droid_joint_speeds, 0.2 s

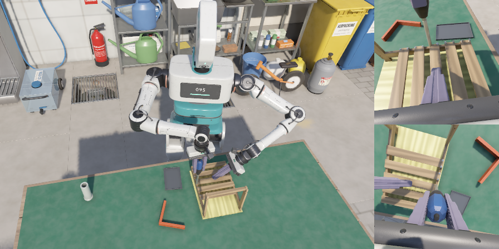R joints 86 11 -89 93 -95 90 62, 421 17 192, 2 1 -100, 35 -94 0, 34. L joints 44 64 -81 116 -94 28 -38, 381 114 72, 20 -69 -69, -96 -29 1, 0. Torso joints 407. Base. Camera 1306 -53 1395, -71 0 -71, -5 100 4

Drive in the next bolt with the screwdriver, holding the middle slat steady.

[0.00, 0.00, 0.00, 0.00, 0.00, 0.00, 0.00, 1.00, 0.00, 0.00, 0.00, 0.00, 0.00, 0.00, 0.00, 1.00, 0.000, 0.000, 0.000, 0.00]
